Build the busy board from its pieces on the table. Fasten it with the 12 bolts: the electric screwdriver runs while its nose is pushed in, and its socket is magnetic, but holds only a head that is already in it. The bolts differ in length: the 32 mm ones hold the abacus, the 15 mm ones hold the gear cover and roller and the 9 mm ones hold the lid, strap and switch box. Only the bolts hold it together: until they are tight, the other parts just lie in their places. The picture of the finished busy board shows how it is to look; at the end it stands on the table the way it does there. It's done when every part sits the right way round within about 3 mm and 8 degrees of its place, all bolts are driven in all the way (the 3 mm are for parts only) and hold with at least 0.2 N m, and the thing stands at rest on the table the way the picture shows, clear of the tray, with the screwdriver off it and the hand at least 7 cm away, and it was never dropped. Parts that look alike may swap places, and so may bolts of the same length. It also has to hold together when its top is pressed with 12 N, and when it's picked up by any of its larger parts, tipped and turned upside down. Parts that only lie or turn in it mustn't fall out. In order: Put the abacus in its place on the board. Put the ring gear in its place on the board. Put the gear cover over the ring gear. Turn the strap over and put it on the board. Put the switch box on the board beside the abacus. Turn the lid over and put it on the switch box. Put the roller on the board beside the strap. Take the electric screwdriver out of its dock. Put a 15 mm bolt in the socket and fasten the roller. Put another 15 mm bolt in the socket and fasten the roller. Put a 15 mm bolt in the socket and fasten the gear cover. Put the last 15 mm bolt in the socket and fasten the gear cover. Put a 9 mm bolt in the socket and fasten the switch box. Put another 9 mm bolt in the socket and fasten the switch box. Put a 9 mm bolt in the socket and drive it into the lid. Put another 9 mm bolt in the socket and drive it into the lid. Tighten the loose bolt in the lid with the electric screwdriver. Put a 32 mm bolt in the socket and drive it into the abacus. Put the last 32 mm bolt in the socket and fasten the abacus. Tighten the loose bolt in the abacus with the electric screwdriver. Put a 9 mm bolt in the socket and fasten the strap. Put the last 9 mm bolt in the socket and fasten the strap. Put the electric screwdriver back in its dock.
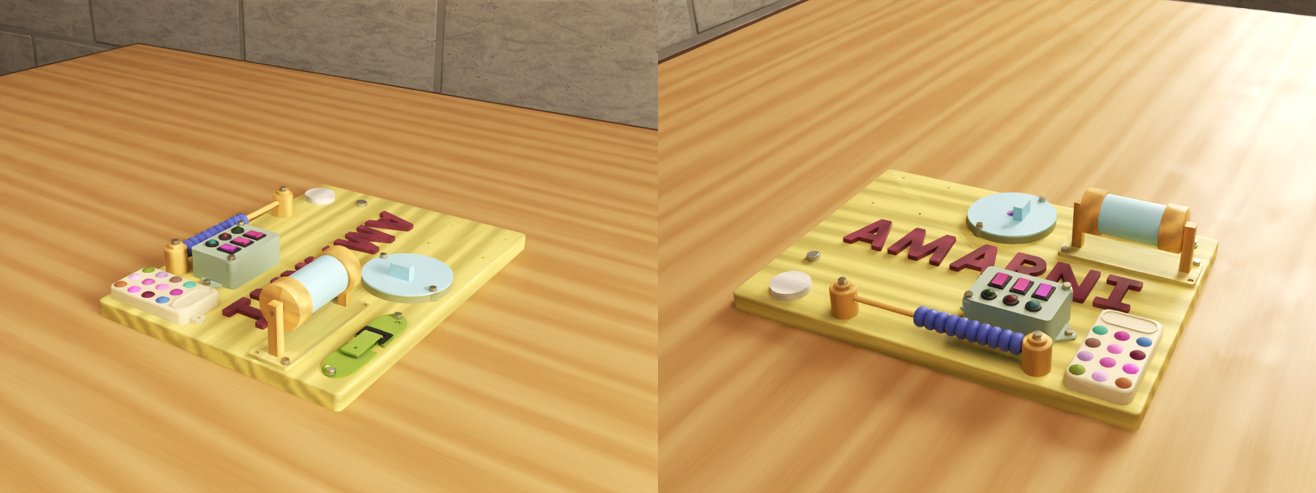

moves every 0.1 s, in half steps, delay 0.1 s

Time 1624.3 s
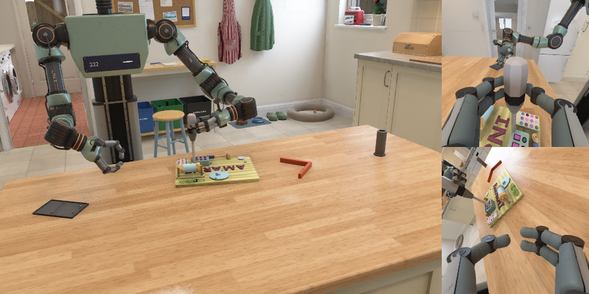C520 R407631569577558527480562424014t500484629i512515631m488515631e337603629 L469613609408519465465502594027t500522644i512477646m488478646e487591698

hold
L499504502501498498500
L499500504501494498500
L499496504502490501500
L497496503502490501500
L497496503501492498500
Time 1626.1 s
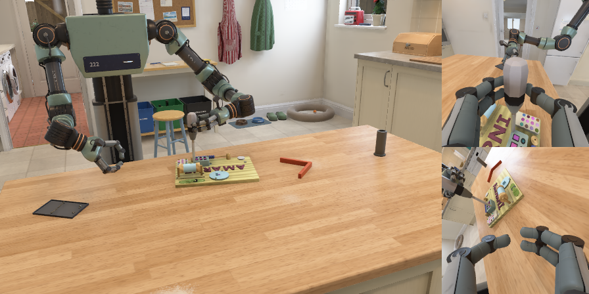C520 R407631569577558527480562424014t500484629i512515631m488515631e337603629 L469612609412519457456501590027t500522644i512477646m488478646e489588705

L498496499500508500500
hold
L498496501500498500500
L497494503500494500500
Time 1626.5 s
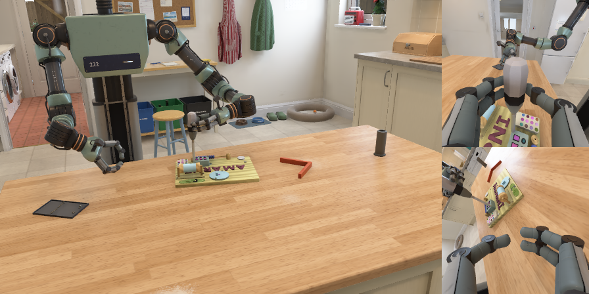C520 R407631569577558527480562424014t500484629i512515631m488515631e337603629 L469611609410519461460501592027t500522644i512477646m488478646e488589702

L497494503498492499500
L497494503
L498492501500500500500
L498492501500504500500
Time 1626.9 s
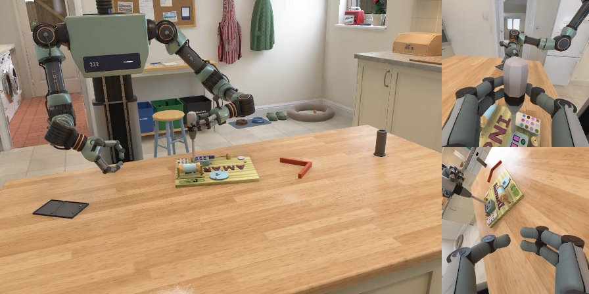C520 R407631569577558527480562424014t500484629i512515631m488515631e337603629 L469611609412519457456502590027t500522644i512477646m488478646e489588705

hold
hold
hold
hold
hold
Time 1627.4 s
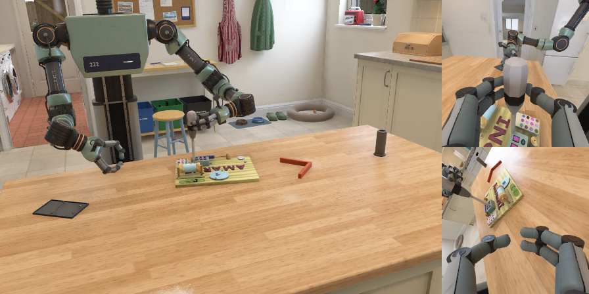C520 R407631569577558527480562424014t500484629i512515631m488515631e337603629 L469610609411519458458501591027t500522644i512477646m488478646e489588704

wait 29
L498484501
L498464501
L501440504501502498500
L510422511
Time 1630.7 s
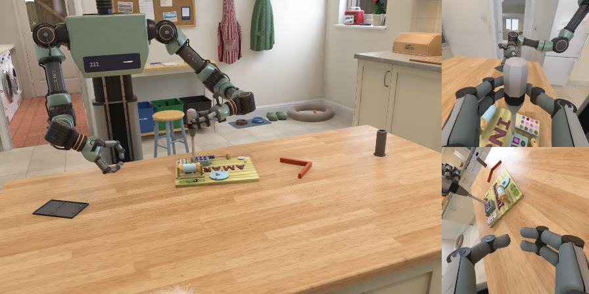C520 R407631569577558527480562424014t500484629i512515631m488515631e337603629 L469607609411519458458501591027t500522644i512477646m488478646e490587705

L530438529500506500500
L555468550501510498500
L557510550501510498500
L542544538500508500500
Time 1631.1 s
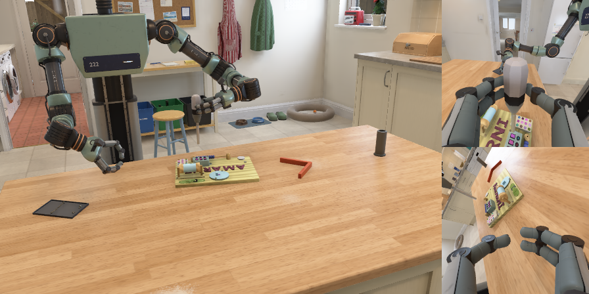C520 R407631569577558527480562424014t500484629i512515631m488515631e337603629 L476595615410520462462502592027t500522644i512477646m488478646e500576709

L518552519
L502544507
L496526501
hold
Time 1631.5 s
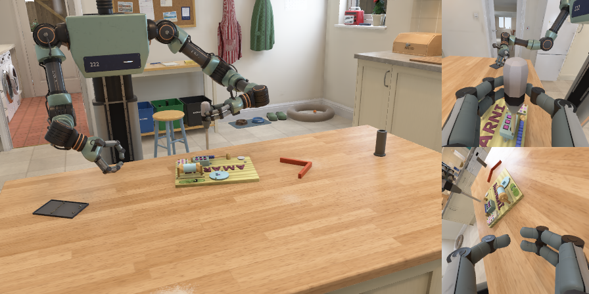C520 R408631569577558527480562424014t500484629i512515631m488515631e337603629 L482605620408520465465501594027t500522644i512477646m488478646e497579707

hold
hold
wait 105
L496498501
L494502500
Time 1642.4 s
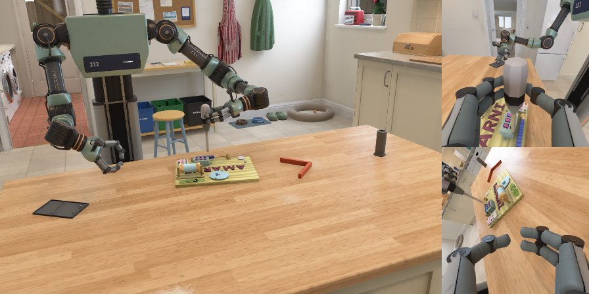C520 R407631569577558527480562424014t500484629i512515631m488515631e337603629 L482607620408520465465501594027t500522644i512477646m488478646e497580707

L494504500
L496506501
L498506501
L498506501
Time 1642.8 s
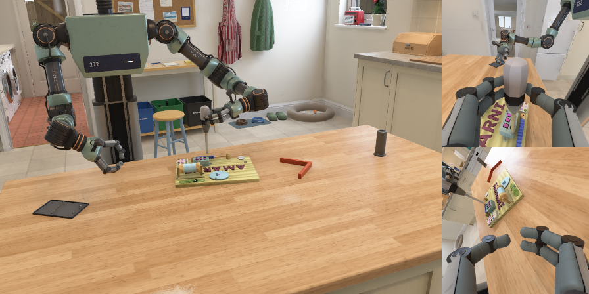C520 R407631569577558527480562424014t500484629i512515631m488515631e337603629 L482608619408520465465501594027t500522644i512477646m488478646e496581706

L497504503
L497502503
L498502501
L498500501
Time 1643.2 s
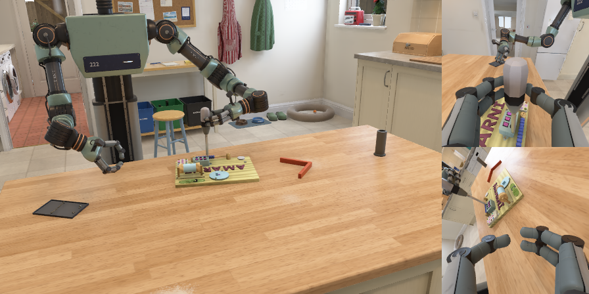C520 R407631569577558527480562424014t500484629i512515631m488515631e337603629 L482610620408520465465501594027t500522644i512477646m488478646e495582706

L498500501
L498500501
L498500501
L498500501
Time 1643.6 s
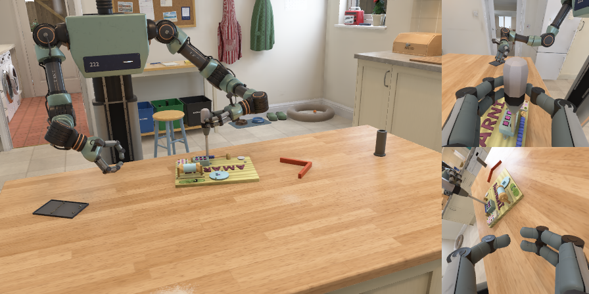C520 R407631569577558527480562424014t500484629i512515631m488515631e337603629 L482611619408520465465501594027t500522644i512477646m488478646e495582705

L498496501
hold
hold
hold
